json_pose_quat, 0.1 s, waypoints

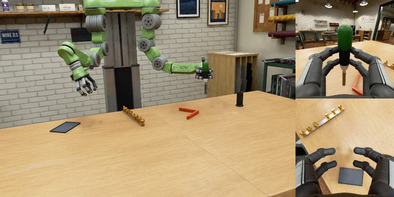R 502 -336 942, 22 36 -91, 86 -51 1, 40, tips 18 -28 130, 18 28 131, -18 28 131, -18 -28 131. L 568 329 986, 89 -45 1, -45 -89 -1, 22, tips 18 18 145, 18 -19 145, -18 -19 146, -18 18 145. Base. Camera 1858 -519 1242, -91 34 -25, 36 93 -5
{"right": {"position": [0.502, -0.336, 0.942], "rotation": [0.106, -0.847, -0.486, -0.189], "gripper": 0.040, "thumb": [0.018, -0.028, 0.130], "index": [0.018, 0.028, 0.131], "middle": [-0.018, 0.028, 0.131], "ring": [-0.018, -0.028, 0.131]}, "left": {"position": [0.568, 0.329, 0.986], "rotation": [0.160, 0.684, -0.169, 0.692], "gripper": 0.022, "thumb": [0.018, 0.018, 0.145], "index": [0.018, -0.019, 0.145], "middle": [-0.018, -0.019, 0.146], "ring": [-0.018, 0.018, 0.145]}, "base": [0.000, 0.000, 0.000]}

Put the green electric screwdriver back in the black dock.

{"left": {"position": [0.558, 0.391, 0.986], "rotation": [0.144, 0.687, -0.152, 0.696], "gripper": 0.007, "thumb": [0.019, -0.012, 0.128], "index": [0.017, 0.024, 0.119], "middle": [-0.019, 0.026, 0.118], "ring": [-0.019, -0.027, 0.114]}}
